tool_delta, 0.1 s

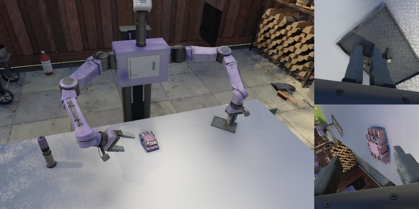R -110 818 730, 74 54 39, -54 83 -13, 86. L 494 933 1027, 0 100 0, -96 0 -29, 16. Base. Camera 958, 3 62 78, 100 -4 0

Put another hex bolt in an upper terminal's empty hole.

R500500500 L500500506500500500500 B500500500
